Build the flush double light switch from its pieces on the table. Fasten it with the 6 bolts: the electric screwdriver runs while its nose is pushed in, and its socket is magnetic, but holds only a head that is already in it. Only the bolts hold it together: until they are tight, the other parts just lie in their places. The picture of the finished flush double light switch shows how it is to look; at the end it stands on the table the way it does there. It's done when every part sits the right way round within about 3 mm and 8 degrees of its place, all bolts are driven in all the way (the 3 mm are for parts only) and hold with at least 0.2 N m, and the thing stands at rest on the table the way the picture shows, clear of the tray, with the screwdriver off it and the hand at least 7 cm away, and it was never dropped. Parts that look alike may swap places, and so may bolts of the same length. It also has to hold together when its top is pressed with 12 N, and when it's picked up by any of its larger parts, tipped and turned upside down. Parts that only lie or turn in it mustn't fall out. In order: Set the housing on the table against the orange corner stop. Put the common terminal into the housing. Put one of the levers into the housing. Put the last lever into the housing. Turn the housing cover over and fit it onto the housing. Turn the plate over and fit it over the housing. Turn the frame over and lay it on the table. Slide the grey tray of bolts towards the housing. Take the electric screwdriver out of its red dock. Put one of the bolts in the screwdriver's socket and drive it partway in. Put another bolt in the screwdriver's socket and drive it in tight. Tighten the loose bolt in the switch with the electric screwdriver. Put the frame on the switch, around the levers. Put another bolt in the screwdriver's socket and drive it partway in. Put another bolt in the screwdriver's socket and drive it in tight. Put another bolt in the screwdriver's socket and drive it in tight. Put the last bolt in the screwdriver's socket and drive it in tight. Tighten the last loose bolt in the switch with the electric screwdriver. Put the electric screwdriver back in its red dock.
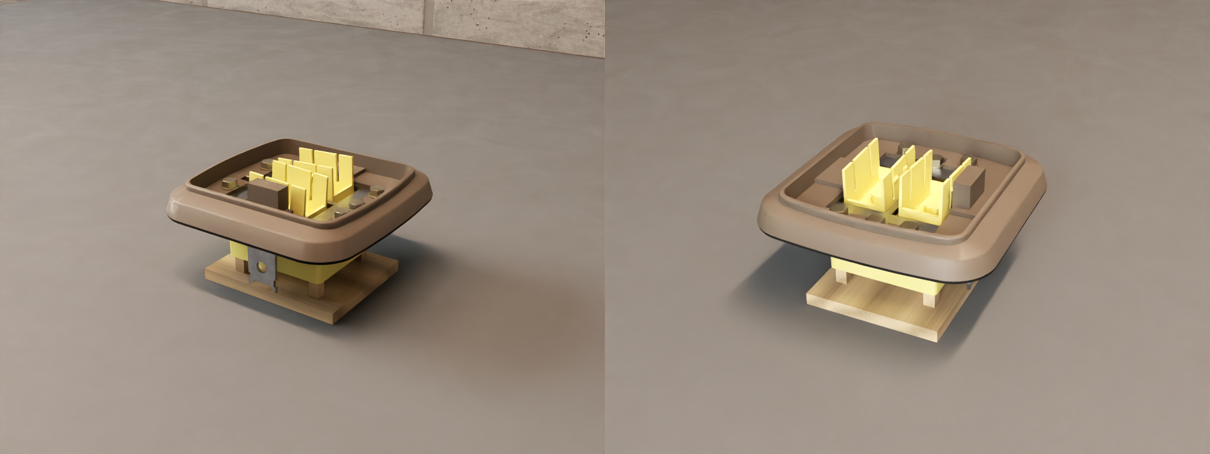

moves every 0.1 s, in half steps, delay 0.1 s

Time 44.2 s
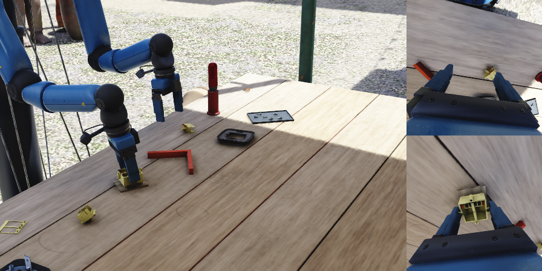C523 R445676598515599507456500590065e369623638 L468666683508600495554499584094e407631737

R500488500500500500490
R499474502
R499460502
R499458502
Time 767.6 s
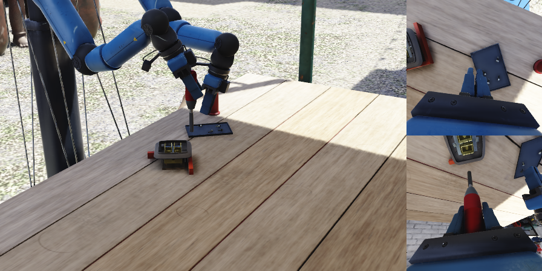C523 R494629631548588505492499600037e410613672 L497663681469595501540512591008e466602744

R545484532498458499500 L505506513483556494500
R531486523499470497500 L505506513484556492500
R516490514501482498500 L502506514485556493500
R505494504 L503506512487556494500
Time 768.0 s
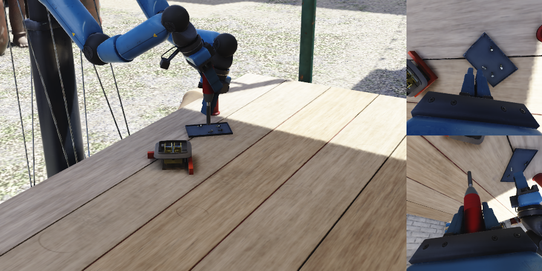C523 R505627638544587520460499591037e419605669 L498665683474597500575520563008e464605747

L504506511487556494500
L504508511487556494500
L505508513487556494500
R499496502 L505508513487558494500
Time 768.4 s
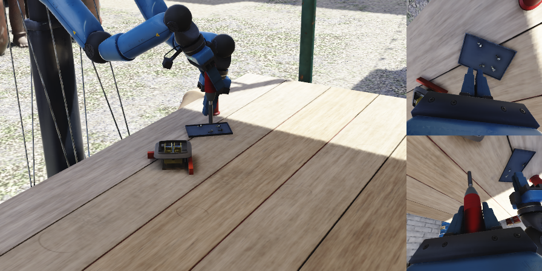C523 R506626638544587522457499590037e420604669 L499667686478598500595521523008e462608749

L505508513489558495500
L505506513490556493500
L505506513490556493500
L504508515490558493500
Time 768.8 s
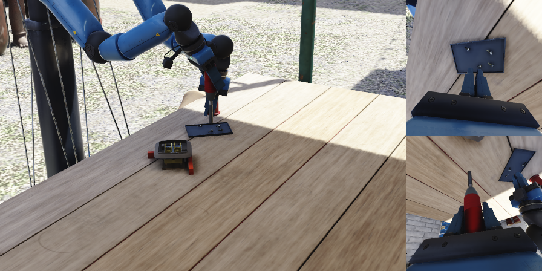C523 R506626638544587522457499590037e420604669 L500668688482598500596517479008e461611751

L505506513492558494500
L505506513492558494500
L505506513492558494500
L503506512494556493500
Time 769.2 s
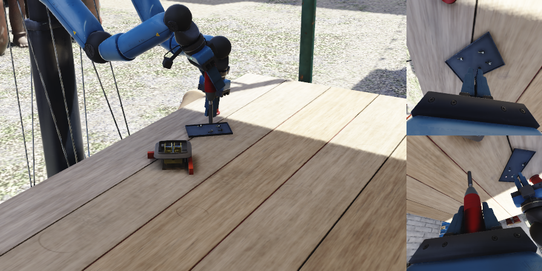C523 R506626638544587522457499590037e420604669 L502670692487599500574509434008e458614755

L503506512494558493500
L503508512496558494500
L505508513496558494500
L503508512495558496500
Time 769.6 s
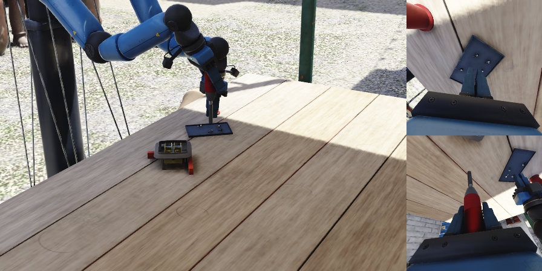C523 R506626638544587522457499590037e420604669 L502672694491600501543504410008e457616756

L505508513496558494500
L505506513496558494500
L503506512498558495500
L503506512498552495500
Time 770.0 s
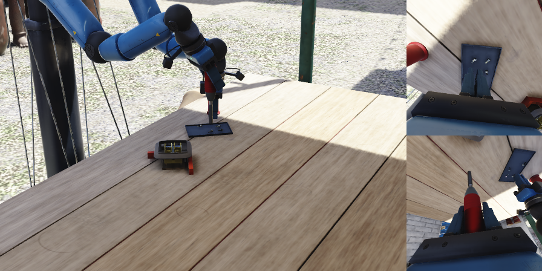C523 R506626638544587522457499590037e420604669 L504674697495600500500500400008e455618759

L504504511500544496500
L503502508500532496500
L500500504499518497500
L499500502500508500500
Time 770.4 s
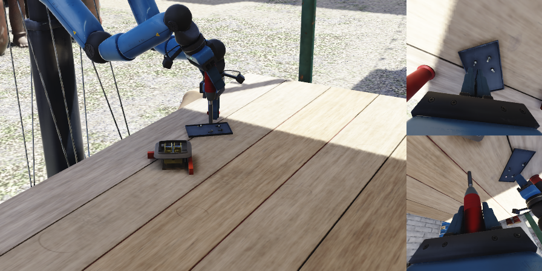C523 R506626638544587522457499590037e420604669 L504675699499600501466500406008e454620761

hold
hold
hold
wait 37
L500502500
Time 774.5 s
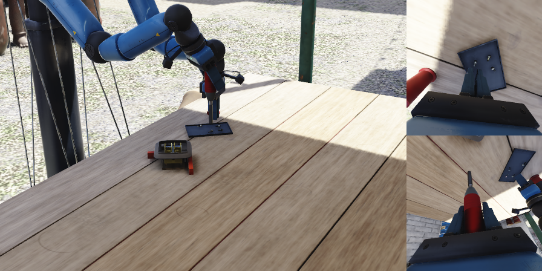C523 R506626638544587522457499590037e420604669 L504675699499600501463500407008e454620761

L500508500
L499514502
L501522503
L501526503
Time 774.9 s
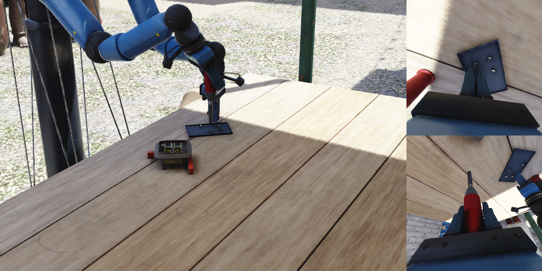C523 R506626638544587522457499590037e420604669 L505679699499600501463500407008e454620761

L500524500
L499518502
L499510502
L500504500
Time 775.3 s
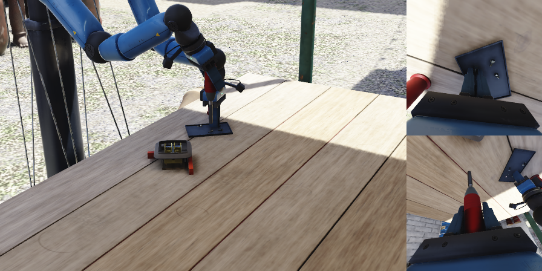C523 R506626638544587522457499590037e420604669 L505683699499600501463500407008e454620761

hold
L500500500499500497492
hold
L497500501500500500500
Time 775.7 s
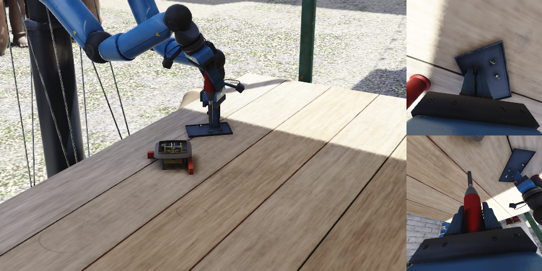C523 R506626638544587522457499590037e420604669 L505683699500600500463500407008e454620761

hold
hold
hold
L500496500
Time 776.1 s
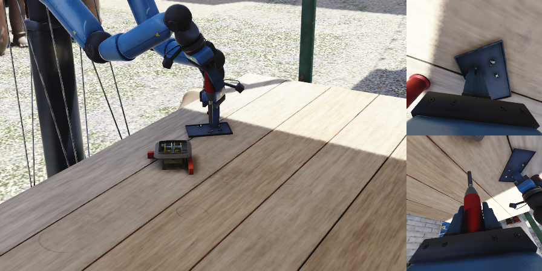C523 R506626638544587522457499590037e420604669 L505683699500600500463500407003e454620761

L500490500
L500480500
L500472500
L499470502
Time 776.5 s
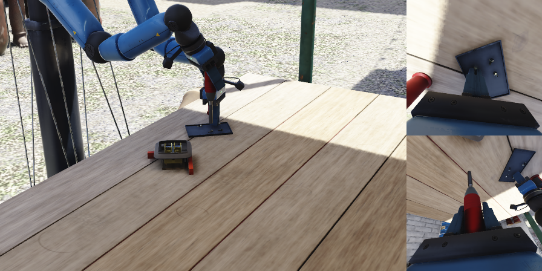C523 R506626638544587522457499590037e420604669 L505679699500600500463500407003e454620761

L498474499
L498484499
hold
L499498502
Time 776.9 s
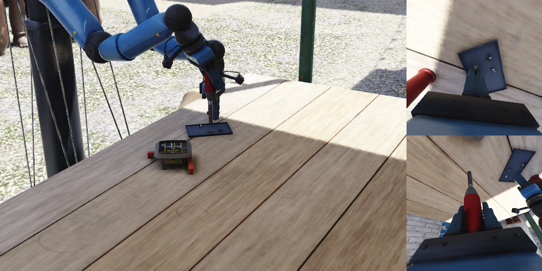C523 R506626638544587522457499590037e420604669 L505676699500600500463500407003e454620761

L499498502
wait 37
L498498499499496502500
L500498496497490503500
L498498490491482505500
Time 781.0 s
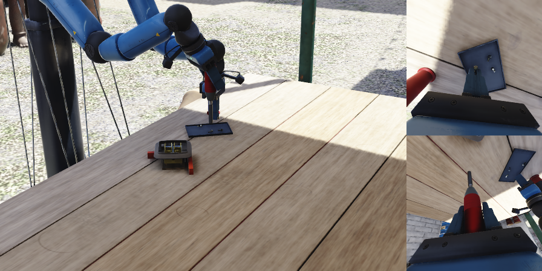C523 R506626638544587522457499590037e420604669 L504675699499600500465499406003e454620761

L497498483486472507500
L495498478484460510500
L497496474482452516500
L497496474480450519500
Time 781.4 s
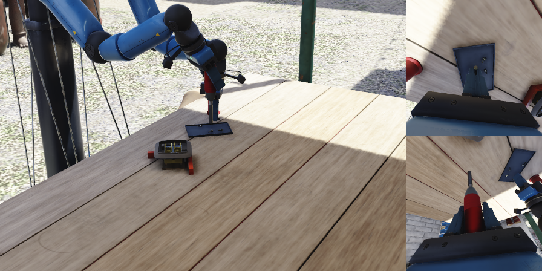C523 R506626638544587522457499590037e420604669 L504675695494599489490488401003e454620762

L495496473480450519500
L493496472482448520500
L495494473485448524500
L494494475486450526500
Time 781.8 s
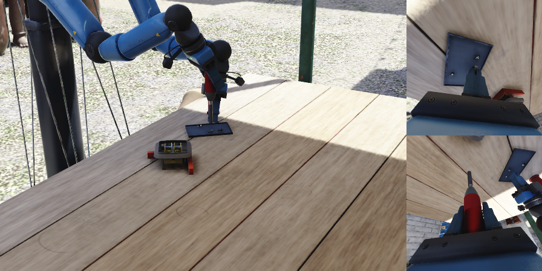C523 R506626638544587522457499590037e420604669 L503675688487595471532476408003e455620764

L493494472487452529500
L494494475488452530500
L496494476488452532500
L495494478489454533500
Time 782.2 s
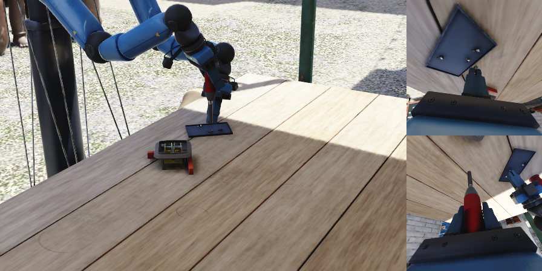C523 R506626638544587522457499590037e420604669 L502673682480586454572481433003e456621765

L495494478491454533500
L496494476492454536500
L496494476491456538500
L498492477491458538500
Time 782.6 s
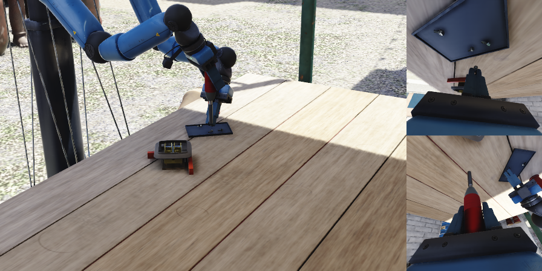C523 R506626638544587522457499590037e420604669 L501672677476578442592498460003e457621766

L498492477493458539500
L496492476495458540500
L495494478496460542500
L497494479496462542500
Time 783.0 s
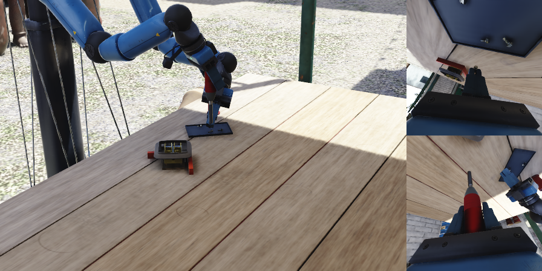C523 R506626638544587522457499590037e420604669 L500671671475568431596526491003e457621767

L498494479496462542500
L498494481495462544500
L498494481497462545500
L498492481497464545500
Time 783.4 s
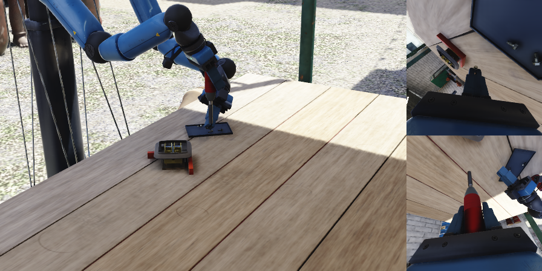C523 R506626638544587522457499590037e420604669 L500670666476556421577560519003e457621767

L498492481496466547500
L498494479496466547500
L500494480496466547500
L500494480498468547500
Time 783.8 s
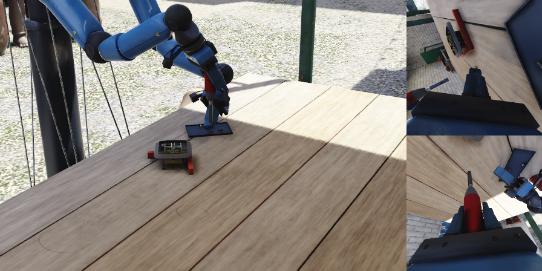C523 R506626638544587522457499590037e420604669 L500669662480546413544583534003e456621767

L500494480497468549500
L500494480497468549500
L499494482495470548500
L498494481495470548500
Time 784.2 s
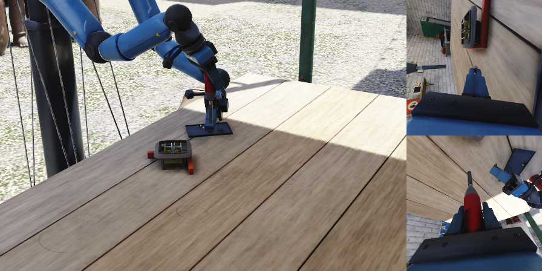C523 R506626638544587522457499590037e420604669 L500668657485538409506592538003e455621766

L498494481497472549500
L500496487498478539500
L499498493
L498498499498498504500
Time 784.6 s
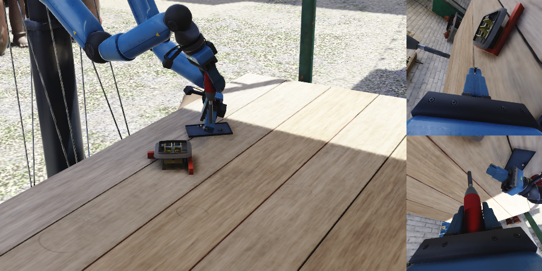C523 R506626638544587522457499590037e420604669 L500667654491532406470589534003e454622765

L499498502
hold
hold
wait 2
L500498496499494511500
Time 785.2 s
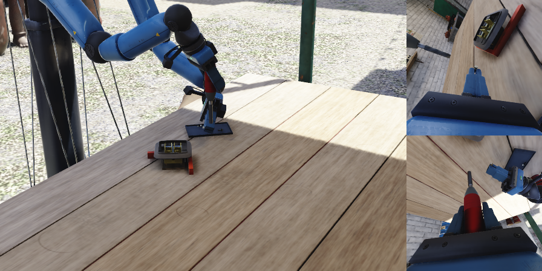C523 R506626638544587522457499590037e420604669 L500667654491532406469589533003e454622765

L501498489498482532500
L500496485496474547500
L501496483494472550500
L499496482494474552500
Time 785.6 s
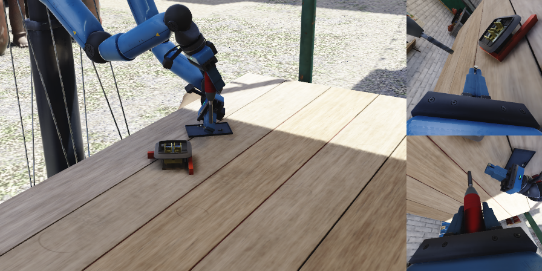C523 R506626638544587522457499590037e420604669 L500667652495529404448581527003e453622765

L499496482494474552500
L499496482494474550500
L500496485494474550500
L500496485492474551500
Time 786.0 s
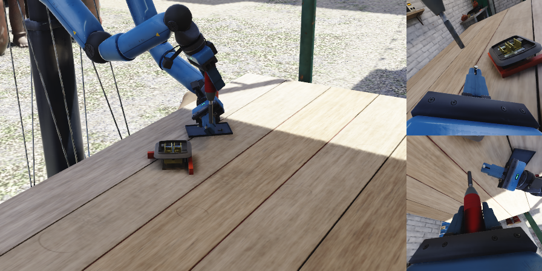C523 R506626638544587522457499590037e420604669 L500666647504525403416554510003e451622763

L499496482492474551500
L502498481493476549500
L500496480491478542500
L502496477495484531500
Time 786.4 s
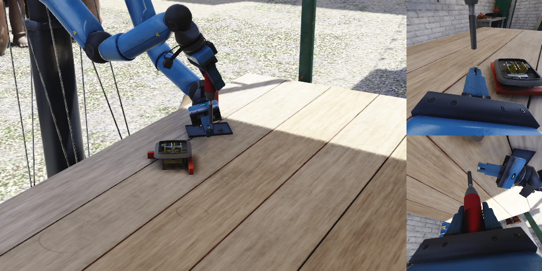C523 R506626638544587522457499590037e420604669 L501665643515523404402513488003e449621760

L501496474498490519500
L501494474498494510500
L501496478
L500496485
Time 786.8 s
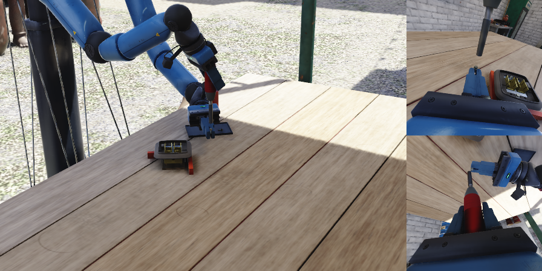C523 R506626638544587522457499590037e420604669 L501665638519522404402500481003e450618756

hold
hold
L500498500
hold
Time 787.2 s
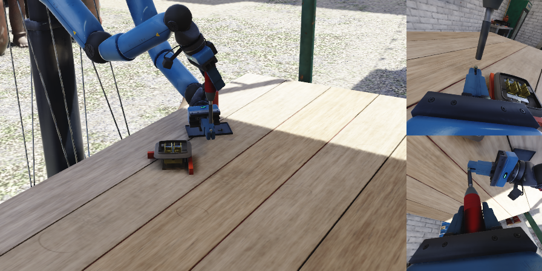C523 R506626638544587522457499590037e420604669 L501664636519522404402500480003e451617753

hold
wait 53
R500498500
R500502500
R500506500
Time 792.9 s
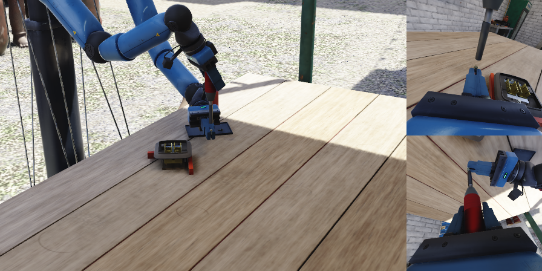C523 R506626638544587522457499590037e420604669 L501664636519522404402500480003e451616753

R498510499
R498514499
R498516499
R497514501 L499498502
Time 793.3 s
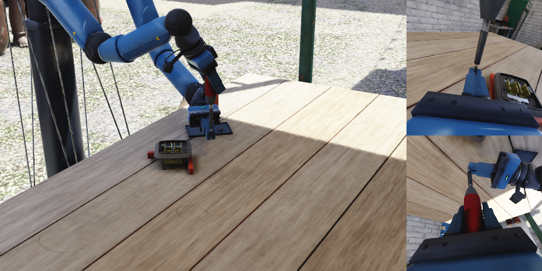C523 R506630638544587522457499590037e419605669 L501664636519522404402500480003e451616753

R498508499
R500502500
hold
R499500502
hold
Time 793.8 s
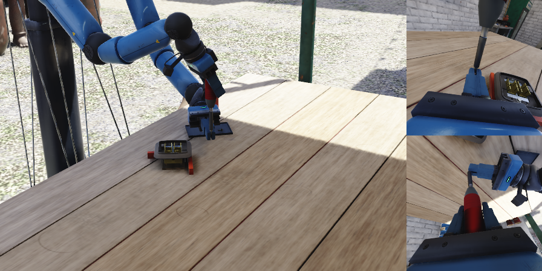C523 R506631638544587522457499590037e419605669 L501665636519523404402500480003e451616753

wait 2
R497502501
hold
R498500499499502502500
R501500498499510502500
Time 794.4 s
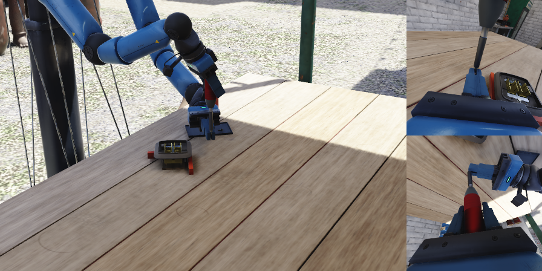C523 R506631638544587522457499590037e418606670 L501665636519523404402500481003e451616753

R501502498500518500500
R501502498500524500500
R501502498500530500500
R500502496500534500500
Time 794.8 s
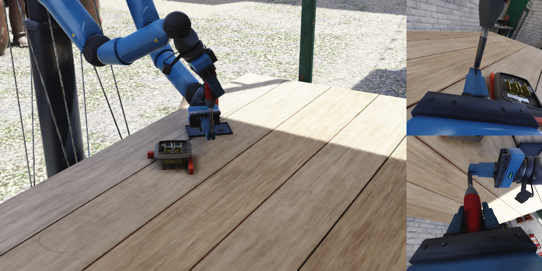C523 R506631637547587513474499597037e417608672 L501665636519523404402500481002e451616753

R501502494500536500500
R501502494500538500500
R501500494500538500500
R501500494500536500500
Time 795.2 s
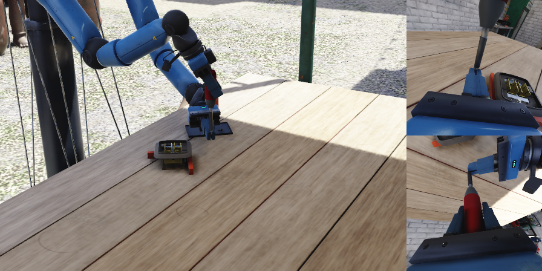C523 R506631635549587501499500600037e416610675 L501665636519523404402500480003e451616753

R498500495500536500500
R498500495500536500500
R498500495500536500500
R498500495500536500500
